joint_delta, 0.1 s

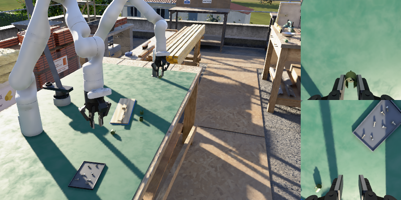R joints 26 28 48 109 -25 55 -5, 459 -390 163, 0 0 -100, -63 -77 0, 26. L joints -13 32 -8 102 6 47 62, 503 390 123, 0 0 -100, -86 -51 0, 19. Camera 958 -1223 702, -28 86 -42, 95 31 1

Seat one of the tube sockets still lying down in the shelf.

L562488492524505489446481
